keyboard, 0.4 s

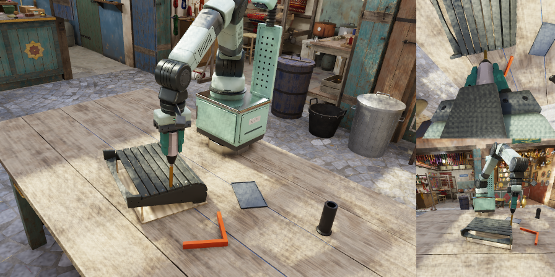R -84 463 808, -3 100 3, 87 1 48, 34. Camera 713, 2 47 88, 100 -5 0

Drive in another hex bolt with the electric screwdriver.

> a4 s1 x34
